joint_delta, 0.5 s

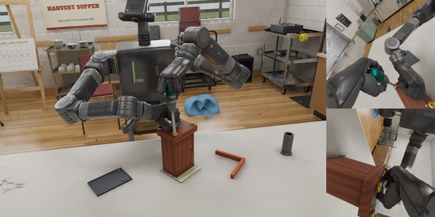R joints 72 24 -66 87 122 -60 -130, 474 87 197, 37 79 -50, -91 42 -1, 0, tips 17 39 105, 19 56 107, 7 44 67, -10 41 60, -22 40 54. L joints 87 26 -48 94 80 -89 1, 513 51 336, 8 -3 -100, -50 86 -6, 28, tips 16 -27 124, 24 -69 125, 6 -70 125, -10 -40 62, -21 -40 56. Torso joints 246. Base. Camera 1331 -71 654, -91 10 -40, 13 99 -5

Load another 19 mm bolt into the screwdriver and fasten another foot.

R496500498498498499496500t501500500i500499500m500500500r500500500l500500500 L501500500499500500500484t502473491i498515496m499515495r500499495l500499496 B500500500
